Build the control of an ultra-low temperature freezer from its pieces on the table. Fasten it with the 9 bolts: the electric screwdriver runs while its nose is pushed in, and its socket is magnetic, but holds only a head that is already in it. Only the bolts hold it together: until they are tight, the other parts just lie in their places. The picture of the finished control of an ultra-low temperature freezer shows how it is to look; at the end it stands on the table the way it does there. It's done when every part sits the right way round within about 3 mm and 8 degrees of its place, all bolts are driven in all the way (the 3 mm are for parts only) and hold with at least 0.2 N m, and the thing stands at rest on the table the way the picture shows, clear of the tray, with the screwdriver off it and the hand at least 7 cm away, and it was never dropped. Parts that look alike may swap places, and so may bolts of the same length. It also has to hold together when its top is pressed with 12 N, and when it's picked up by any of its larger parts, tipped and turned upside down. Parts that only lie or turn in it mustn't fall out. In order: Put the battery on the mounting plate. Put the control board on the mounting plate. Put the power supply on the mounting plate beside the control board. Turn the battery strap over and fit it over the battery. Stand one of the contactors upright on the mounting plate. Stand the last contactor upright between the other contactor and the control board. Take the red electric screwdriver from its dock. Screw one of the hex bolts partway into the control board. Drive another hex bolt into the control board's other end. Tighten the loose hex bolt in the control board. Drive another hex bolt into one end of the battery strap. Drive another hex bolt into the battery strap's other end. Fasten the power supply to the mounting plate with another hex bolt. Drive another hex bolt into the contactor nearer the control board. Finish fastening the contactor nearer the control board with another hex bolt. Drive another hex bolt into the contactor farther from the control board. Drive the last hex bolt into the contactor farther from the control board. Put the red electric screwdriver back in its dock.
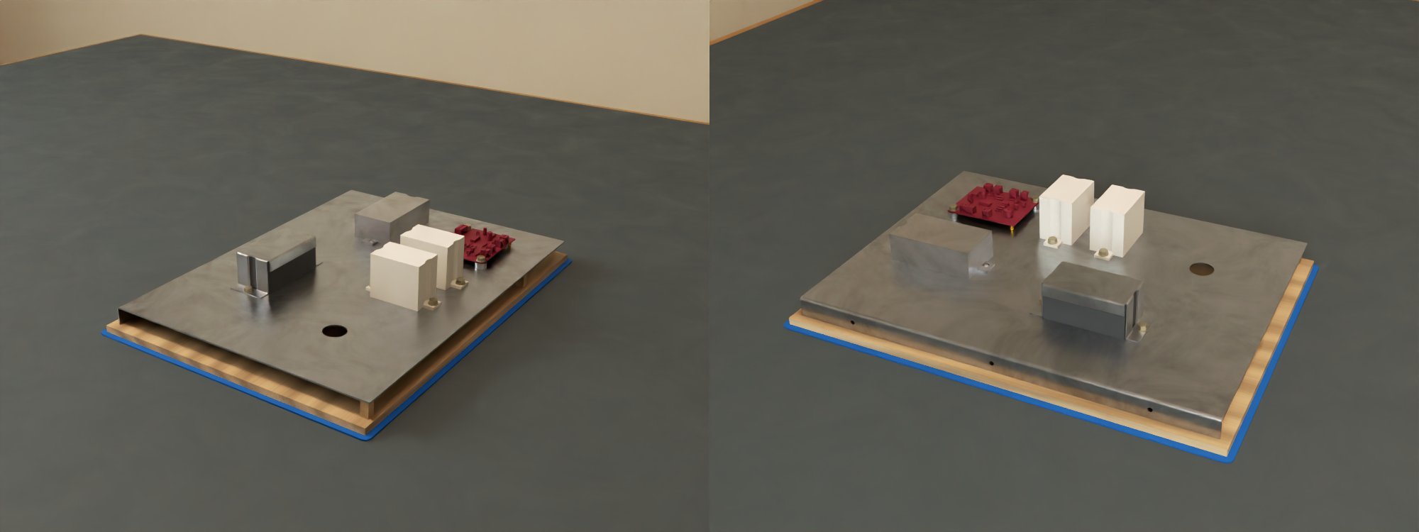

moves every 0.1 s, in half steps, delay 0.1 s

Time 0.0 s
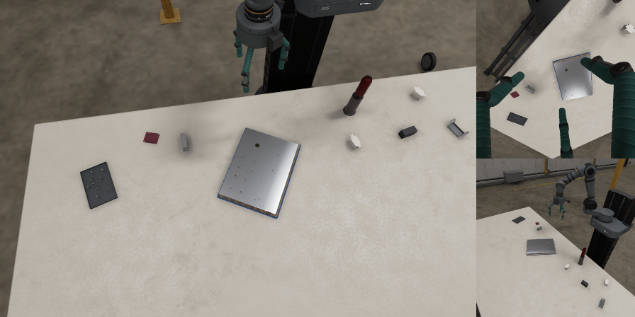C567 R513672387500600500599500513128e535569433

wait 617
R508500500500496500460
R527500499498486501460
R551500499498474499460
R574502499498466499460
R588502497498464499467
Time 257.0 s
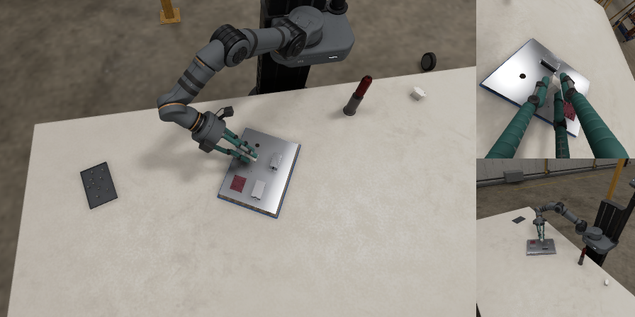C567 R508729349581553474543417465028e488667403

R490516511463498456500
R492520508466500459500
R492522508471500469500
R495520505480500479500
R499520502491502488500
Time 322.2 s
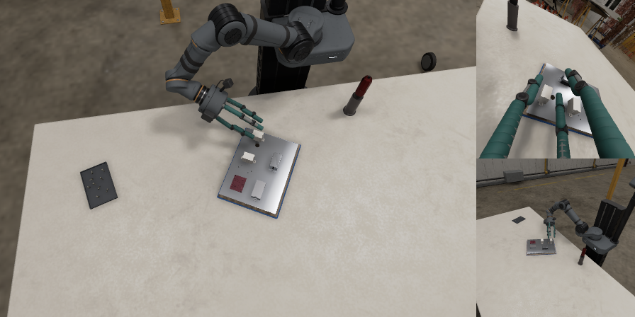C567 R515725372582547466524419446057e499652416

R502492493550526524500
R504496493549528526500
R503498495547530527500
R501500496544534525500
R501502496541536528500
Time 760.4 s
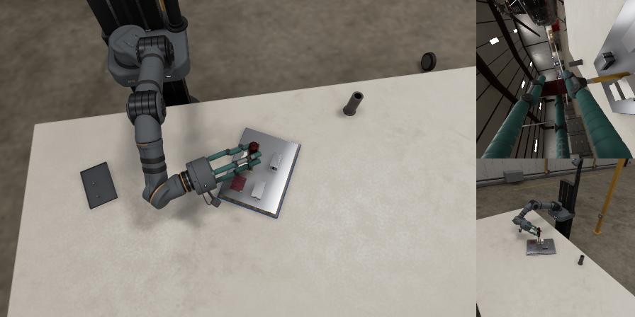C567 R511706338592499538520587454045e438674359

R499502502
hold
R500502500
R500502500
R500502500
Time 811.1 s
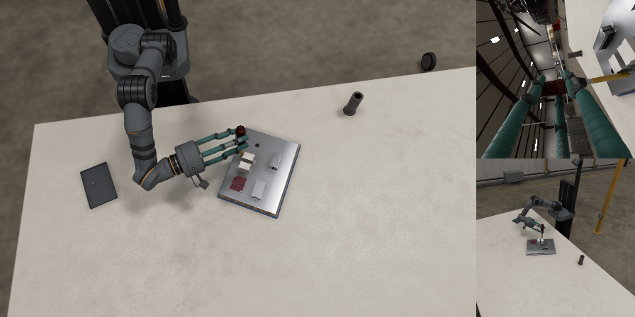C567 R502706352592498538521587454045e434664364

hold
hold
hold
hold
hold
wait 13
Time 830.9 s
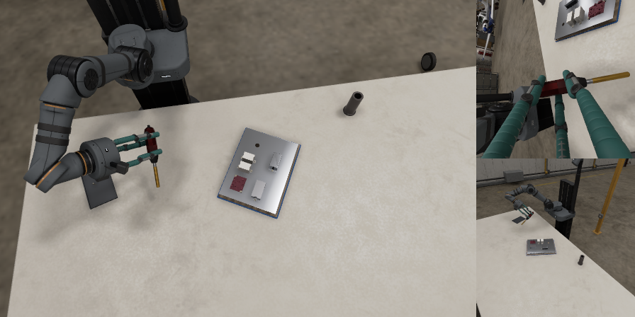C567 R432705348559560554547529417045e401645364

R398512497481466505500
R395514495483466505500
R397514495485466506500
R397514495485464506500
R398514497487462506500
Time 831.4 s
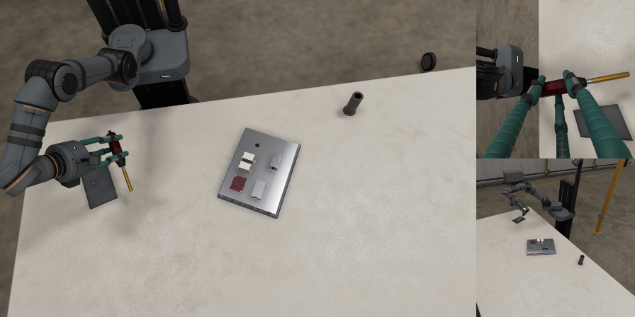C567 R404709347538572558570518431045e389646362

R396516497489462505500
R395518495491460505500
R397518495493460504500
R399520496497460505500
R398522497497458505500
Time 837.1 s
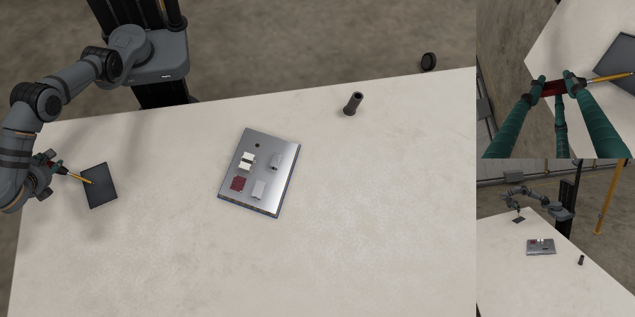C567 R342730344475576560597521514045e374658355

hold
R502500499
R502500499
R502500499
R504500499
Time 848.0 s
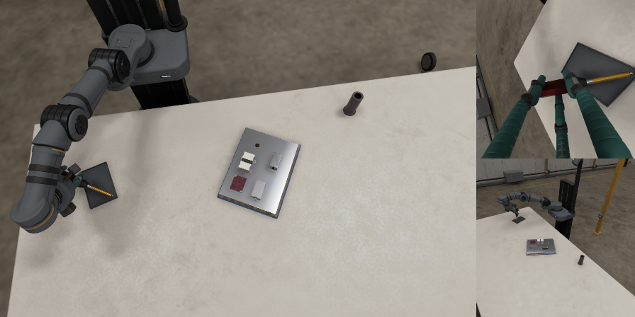C567 R361731333475576560597522513045e387670347

R506498498
R506498498
R506500498
R506500498
R500498500499498502500
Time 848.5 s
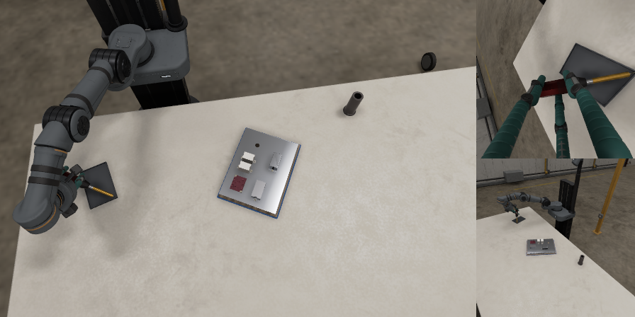C567 R363731332475576560597522514045e388671346

R500498500489492505500e495446528
R501500502479488508500
R501502504477490506500
R502502501483492505500
hold
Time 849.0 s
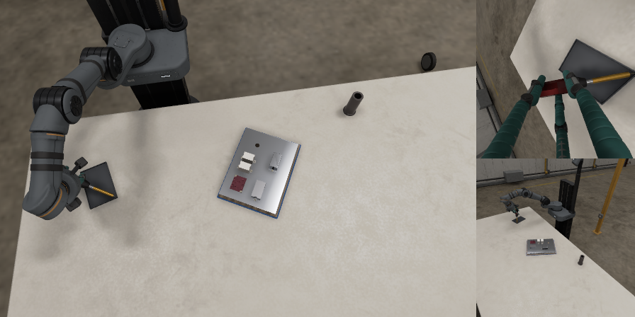C567 R363731333467581549594528518045e387658354

hold
hold
hold
hold
hold
hold
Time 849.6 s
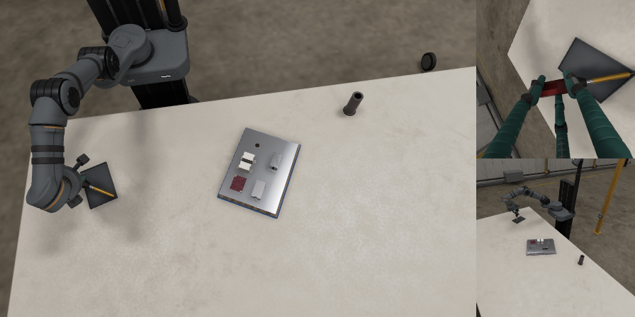C567 R363731332465582545594529518045e387655356

hold
hold
hold
hold
hold
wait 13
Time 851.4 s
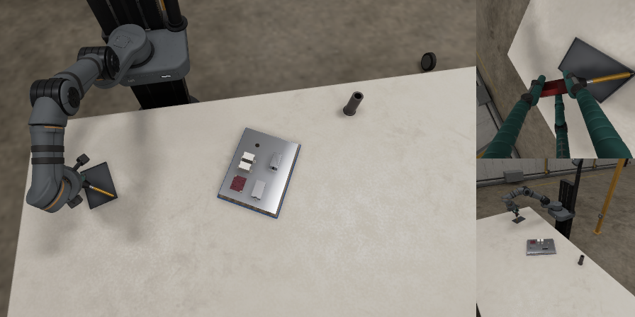C567 R363731332466582545594529518045e387655356

hold
hold
hold
hold
hold
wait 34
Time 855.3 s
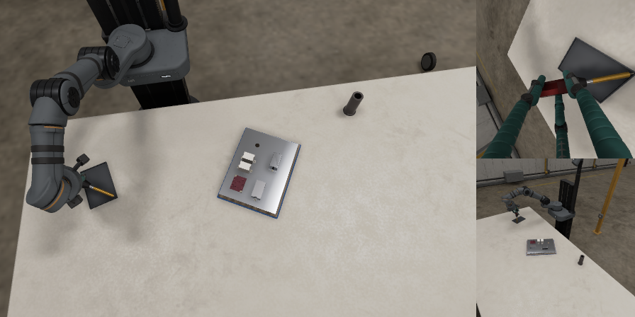C567 R363731332466582545594529518045e387655356

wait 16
R498498501
R496496501
R494494502
R494490502
R498476501
R502458501498500499500
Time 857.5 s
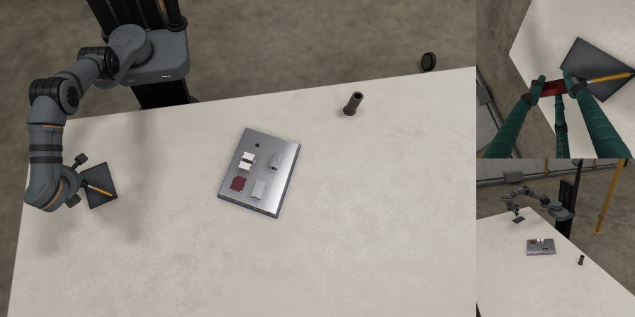C567 R362729333465582546594529518045e387655357

R515446502494492493500
R526442503489482489500
R549440503483474482500
R568440507480466479500
R583444509476460480500
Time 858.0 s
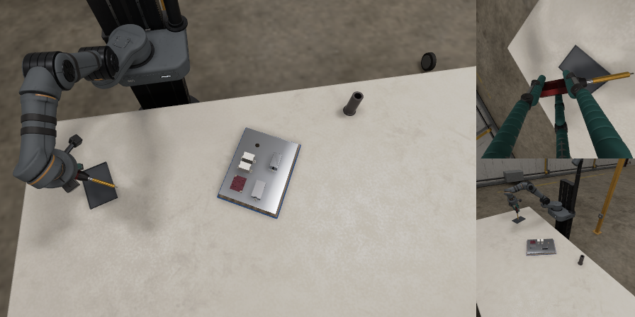C567 R372713333469591528592521533045e389639371

R591450508474460480500
R596458509474460482500
R598464509475460486500
R600468510474460488500
R603470512473460491500
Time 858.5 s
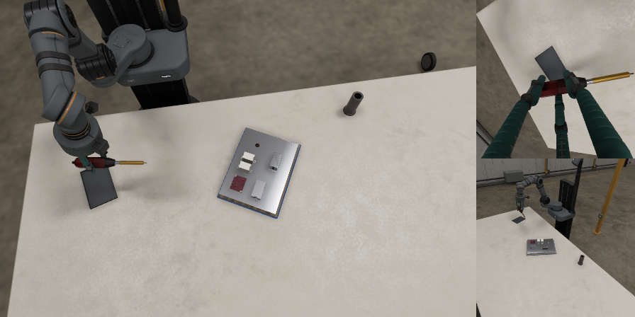C567 R397703336477597494576522561045e393627395

R603472512471458493500
R602476510472458495500
R602478510473460499500
R605480511471462501500
R605482511470462504500
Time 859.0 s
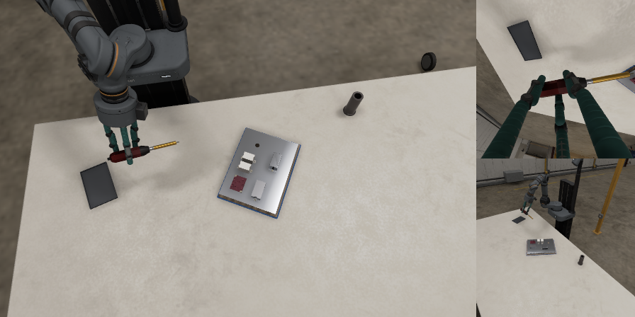C567 R425697338487591461550540577045e394623410

R603482512469462506500
R603482512469464508500
R605484511468466511500
R605488511467466515500
R603490512467468517500
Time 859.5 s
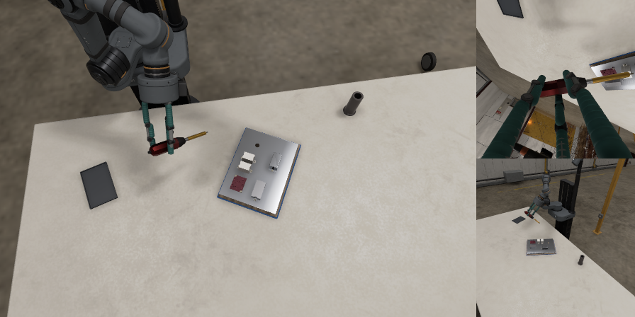C567 R450693341496576435523564573045e399622412

R603492512465470518500e571512493
R605494511464470520500
R603498512462472521500
R607498513461474523500
R606500515459476525500
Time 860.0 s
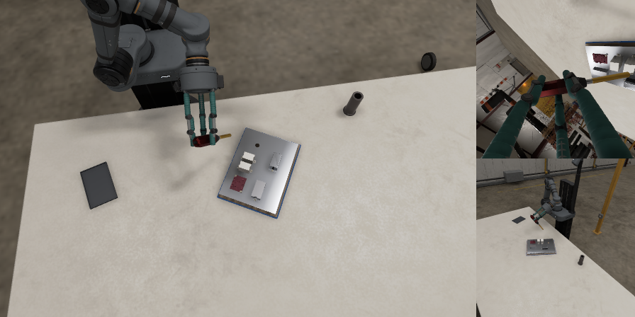C567 R478692344504549413492587549045e420626412

R604502516458478528500
R599508513454482531500
R596514511453486531500
R581522509458490530500
R558526507466492526500
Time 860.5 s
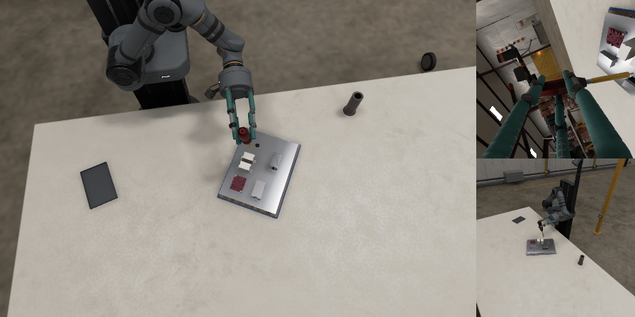C567 R507695348511510401459591505045e459643418

R532530504476494517500
R515538500486498510500
R506536500495500503500
R502526499
R500516500500500500500
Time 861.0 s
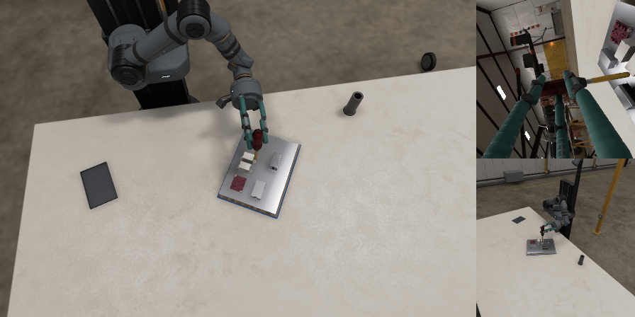C567 R512704349513498401451587492045e471655420

R498510499
hold
R500502500
hold
hold
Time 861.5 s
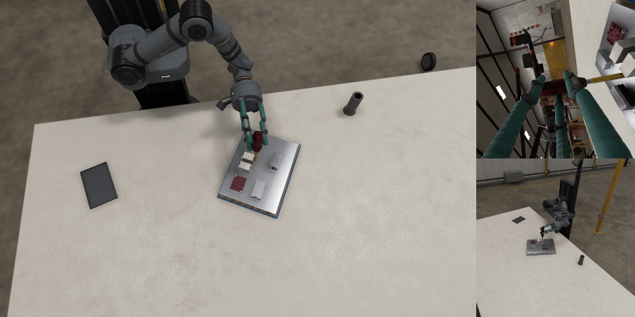C567 R512706348513498401451587492045e472656420

hold
hold
hold
hold
hold
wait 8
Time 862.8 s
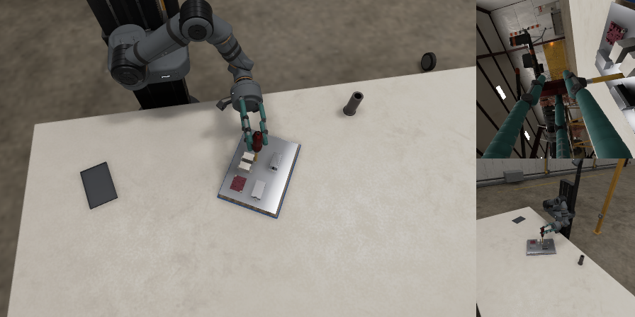C567 R512706348513499401451587492045e472656420

hold
hold
hold
hold
hold
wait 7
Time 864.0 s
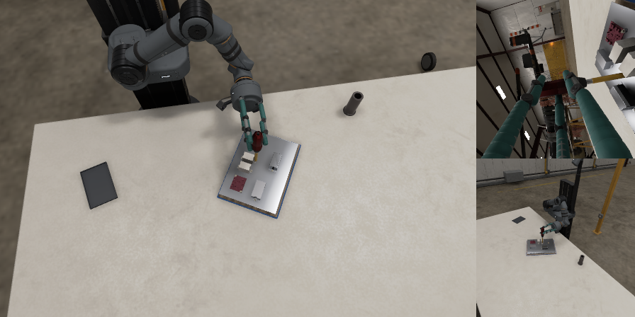C567 R512706348513499401451587492045e472656420

hold
hold
hold
hold
hold
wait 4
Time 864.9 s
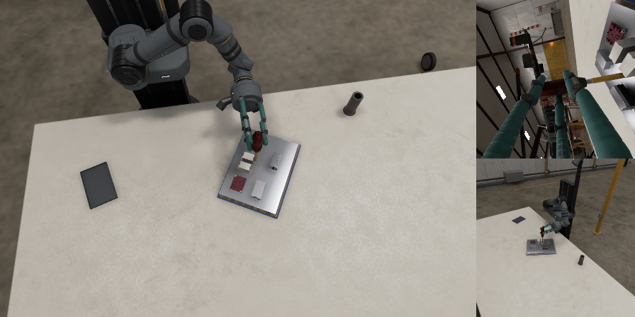C567 R512706348513499401451587492045e472656420

hold
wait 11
R498500501
R496502501
R496502501
R498502501
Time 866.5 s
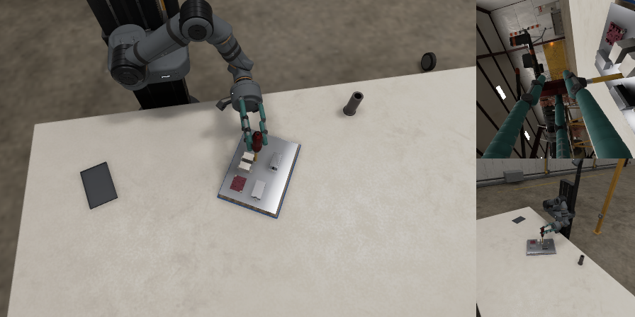C567 R512706348513499401451587492045e472656420

R498504501
hold
R498502501
R500502500
R500502500
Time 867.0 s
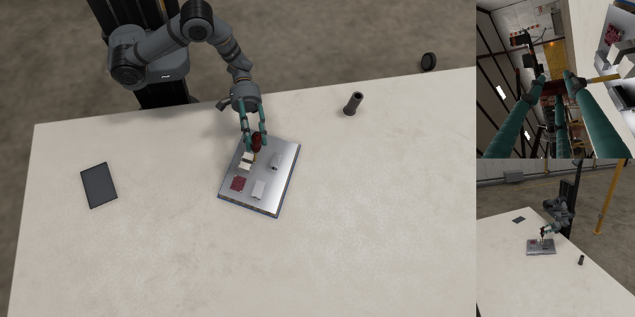C567 R511707348513499401451587492045e472657420

R500502500
hold
R501502502
hold
hold
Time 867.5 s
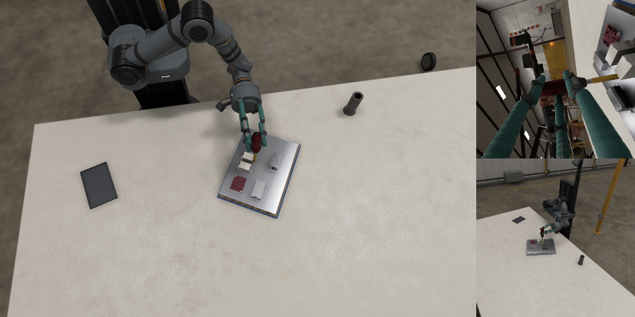C567 R511708349513499401451587492045e473657420

R500500500
R500502500
R500502500
R500502500
hold
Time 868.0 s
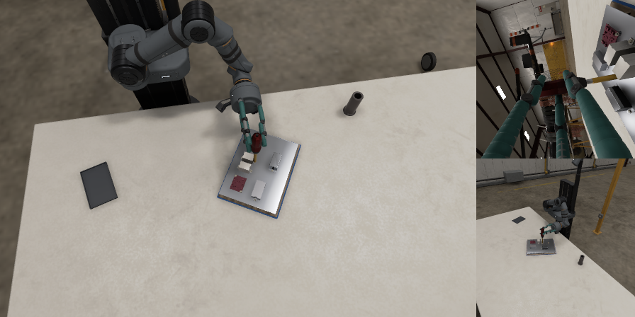C567 R511708349513498401451587492045e473658420

hold
R500502500
hold
R500500500
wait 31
R500502500
R500504500
R500508500
R500510500
hold
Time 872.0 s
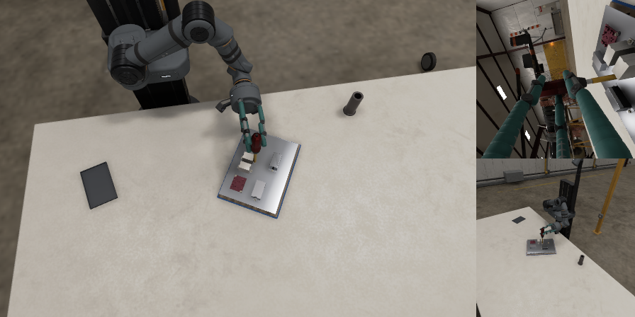C567 R511709349513498401451587492045e473658420

R502508499
R502508499
hold
hold
hold
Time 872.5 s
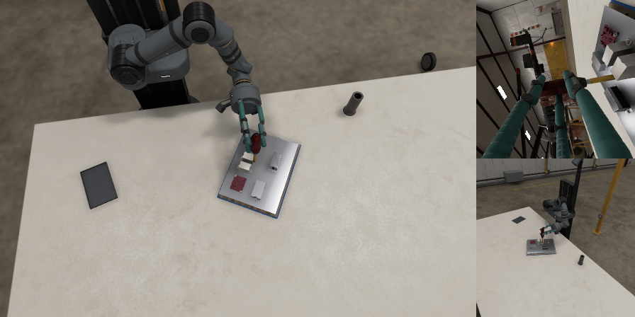C567 R511709349513498401451587492045e474659420

hold
R502508499
hold
hold
hold
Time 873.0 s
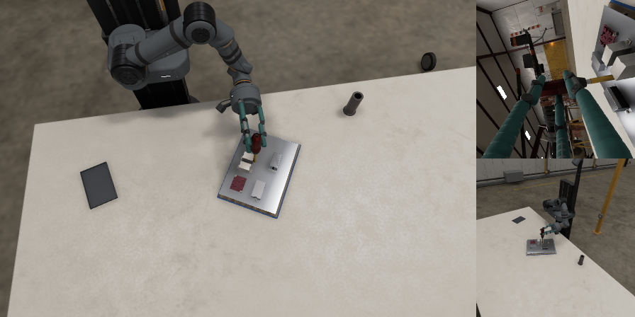C567 R511710349513498401451587492045e474659420

hold
hold
hold
R502508499
hold
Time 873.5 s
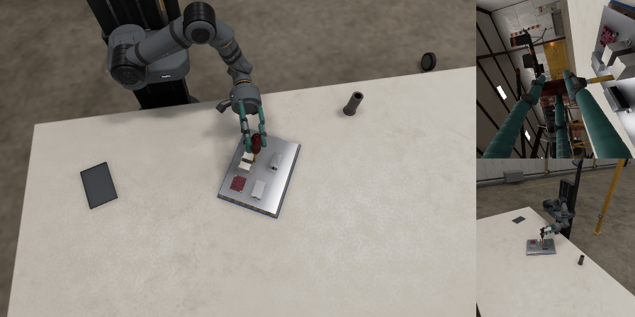C567 R511710349512498401451587492045e474659420

hold
R504506499
hold
hold
R502506499
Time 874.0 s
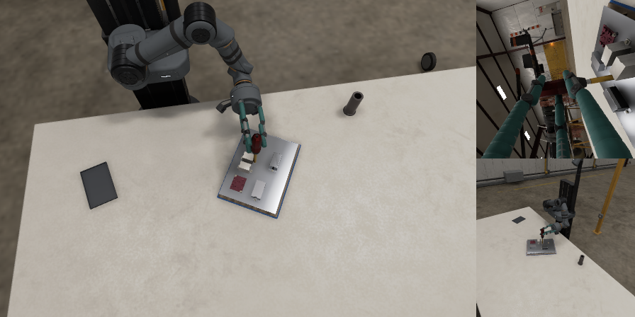C567 R511710349513498401451587492045e474659420

hold
hold
R502506499
hold
hold
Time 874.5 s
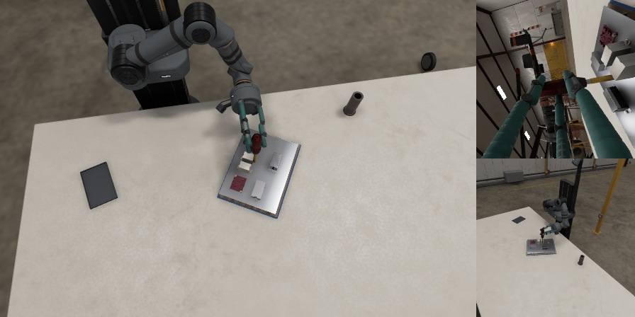C567 R511710349513498401451587492045e474659420

hold
hold
R502506499
hold
hold
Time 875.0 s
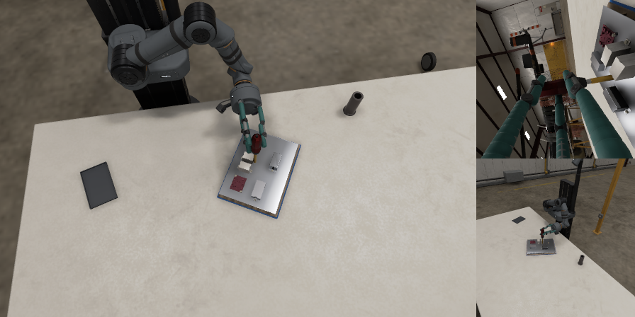C567 R511710349513498401451587492045e474659420

hold
R502506499
hold
hold
hold
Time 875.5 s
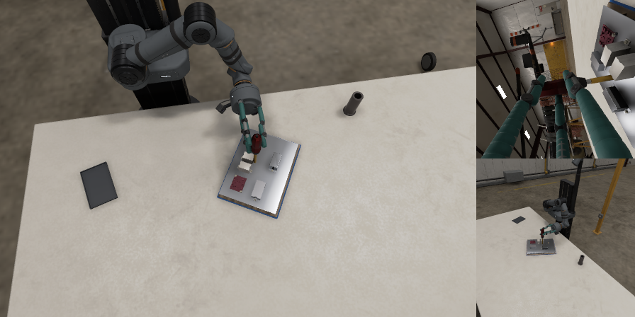C567 R511710349514498401451587491045e474659420

R502506499
hold
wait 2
R502508499
hold
R502506499
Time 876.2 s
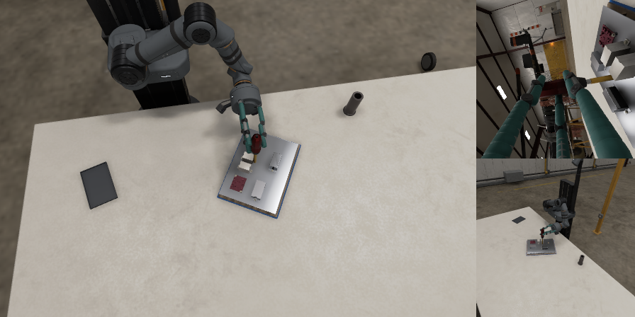C567 R511710349513498401451587492045e474660420

hold
hold
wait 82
R502502499
R502498499
R502496499
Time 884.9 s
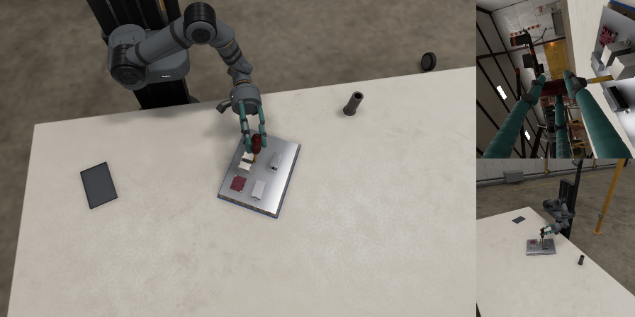C567 R511710349513498401451587492045e474659420

R502494499
R502492499
R502486499
R502478501
R502476499
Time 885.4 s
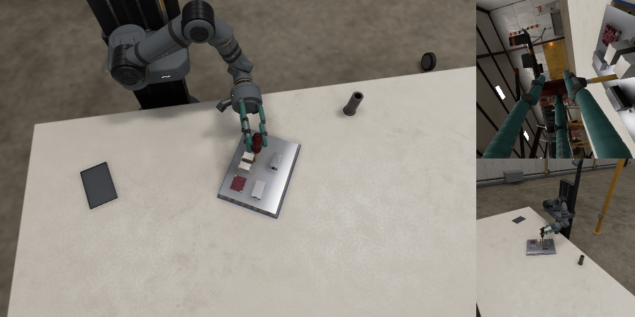C567 R512708348513499401451587493045e473657420

R501468498
R502456499
R520448513502494501500
R547448529507484502500
R572456543509480502500
